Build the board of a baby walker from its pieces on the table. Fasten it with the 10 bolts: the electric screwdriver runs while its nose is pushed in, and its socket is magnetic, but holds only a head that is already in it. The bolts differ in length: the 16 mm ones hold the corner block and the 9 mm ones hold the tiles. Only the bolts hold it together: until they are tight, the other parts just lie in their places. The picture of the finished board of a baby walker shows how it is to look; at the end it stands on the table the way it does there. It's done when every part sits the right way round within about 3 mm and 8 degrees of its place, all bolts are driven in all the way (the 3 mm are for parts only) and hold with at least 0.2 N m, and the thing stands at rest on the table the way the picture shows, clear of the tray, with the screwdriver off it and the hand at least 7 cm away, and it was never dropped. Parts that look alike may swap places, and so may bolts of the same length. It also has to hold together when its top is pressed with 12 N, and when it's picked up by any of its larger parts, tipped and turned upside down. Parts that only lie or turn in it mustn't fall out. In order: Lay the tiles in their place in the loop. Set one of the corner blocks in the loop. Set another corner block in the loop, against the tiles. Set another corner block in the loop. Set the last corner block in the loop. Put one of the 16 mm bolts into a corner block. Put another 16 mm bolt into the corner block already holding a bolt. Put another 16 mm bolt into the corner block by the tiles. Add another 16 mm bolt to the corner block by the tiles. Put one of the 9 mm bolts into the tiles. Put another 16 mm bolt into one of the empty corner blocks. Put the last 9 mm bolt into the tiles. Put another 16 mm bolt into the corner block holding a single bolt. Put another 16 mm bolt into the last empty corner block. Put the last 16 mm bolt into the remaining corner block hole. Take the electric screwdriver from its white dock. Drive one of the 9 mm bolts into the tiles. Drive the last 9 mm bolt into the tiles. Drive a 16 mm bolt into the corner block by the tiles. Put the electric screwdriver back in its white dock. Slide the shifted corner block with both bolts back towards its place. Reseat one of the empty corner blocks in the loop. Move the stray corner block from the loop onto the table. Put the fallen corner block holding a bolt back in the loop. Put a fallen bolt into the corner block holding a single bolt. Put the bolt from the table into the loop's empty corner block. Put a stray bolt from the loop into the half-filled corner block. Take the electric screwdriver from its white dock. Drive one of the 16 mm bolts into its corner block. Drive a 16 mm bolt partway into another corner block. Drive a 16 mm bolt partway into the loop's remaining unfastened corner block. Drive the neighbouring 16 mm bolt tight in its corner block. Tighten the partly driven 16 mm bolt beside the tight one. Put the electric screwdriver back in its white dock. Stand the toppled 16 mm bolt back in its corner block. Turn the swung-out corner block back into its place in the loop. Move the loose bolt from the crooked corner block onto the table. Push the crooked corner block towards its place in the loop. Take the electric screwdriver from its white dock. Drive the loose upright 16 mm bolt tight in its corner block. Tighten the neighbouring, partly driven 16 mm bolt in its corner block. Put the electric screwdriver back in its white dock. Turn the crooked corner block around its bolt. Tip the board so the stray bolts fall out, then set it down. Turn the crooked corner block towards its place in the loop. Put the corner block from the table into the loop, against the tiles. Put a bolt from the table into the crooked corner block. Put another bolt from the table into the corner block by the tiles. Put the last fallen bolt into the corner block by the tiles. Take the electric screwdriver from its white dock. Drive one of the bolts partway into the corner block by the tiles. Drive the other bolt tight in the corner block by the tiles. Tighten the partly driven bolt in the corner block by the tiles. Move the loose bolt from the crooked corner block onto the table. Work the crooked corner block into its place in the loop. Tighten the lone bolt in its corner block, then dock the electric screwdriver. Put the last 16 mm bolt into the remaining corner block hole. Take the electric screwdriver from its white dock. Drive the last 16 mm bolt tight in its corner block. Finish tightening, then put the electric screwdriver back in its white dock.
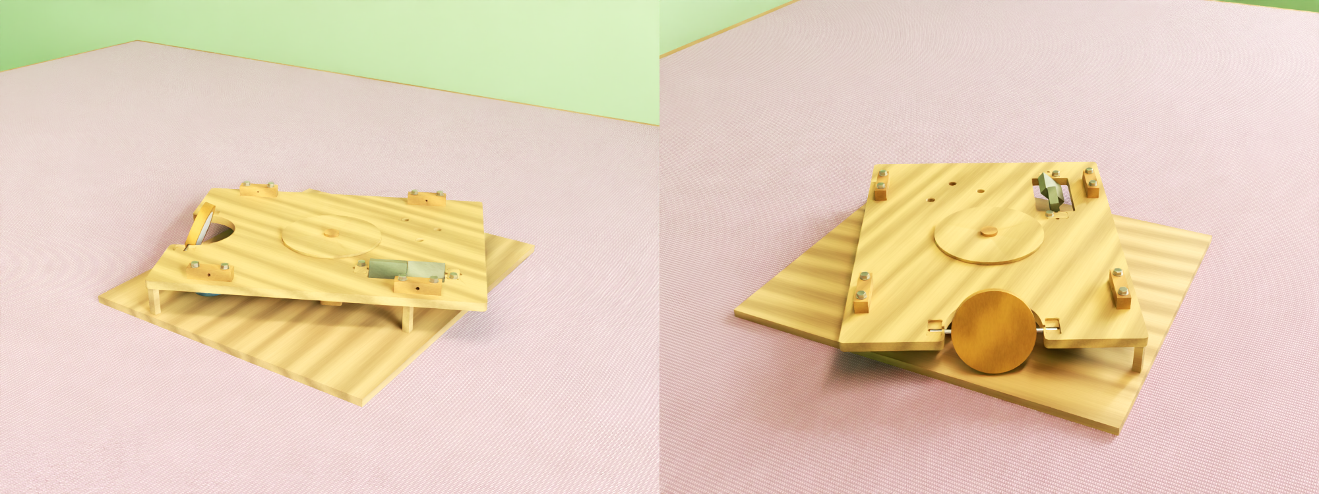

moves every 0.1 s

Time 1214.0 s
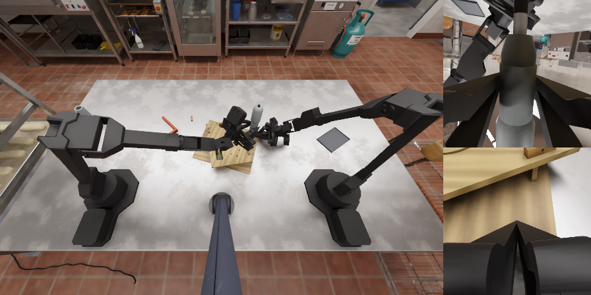C560 R542666355431570519522496597000 L533619336580524554442510581029 E500560

L499486502
L499486502501500497500
hold
hold
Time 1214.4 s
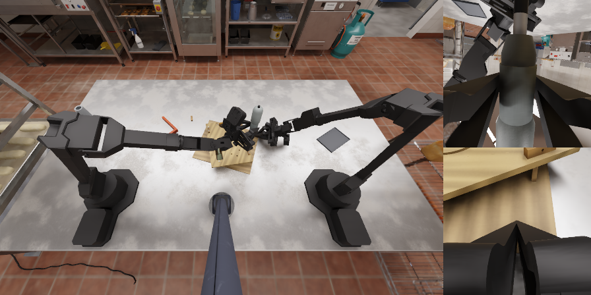C560 R542666355431570519522496597000 L533620336581524554443510581029 E500560

hold
hold
hold
hold
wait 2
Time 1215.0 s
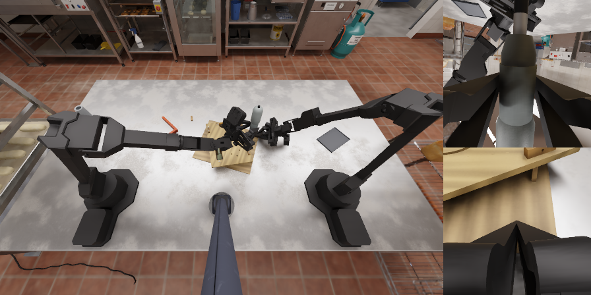C560 R542666355431570519522496597000 L533620336581524554443510581029 E500560

hold
hold
hold
hold
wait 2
